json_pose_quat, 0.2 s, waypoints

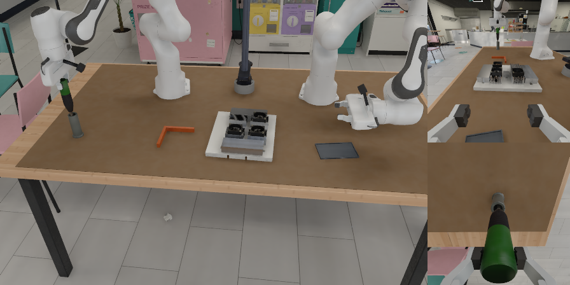R 464 -680 249, 0 3 -100, 100 0 0, 37. L 449 383 169, 0 -100 -1, -100 0 0, 70. Camera 1746 107 939, -80 -12 -59, -13 99 -3
{"right": {"position": [0.464, -0.680, 0.249], "rotation": [0.010, -0.708, -0.706, -0.012], "gripper": 0.037}, "left": {"position": [0.449, 0.383, 0.169], "rotation": [0.498, 0.502, -0.501, 0.499], "gripper": 0.070}}

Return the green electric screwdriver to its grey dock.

{"right": {"position": [0.463, -0.680, 0.236], "rotation": [0.010, -0.707, -0.707, -0.006], "gripper": 0.000}, "left": {"position": [0.449, 0.384, 0.169]}}
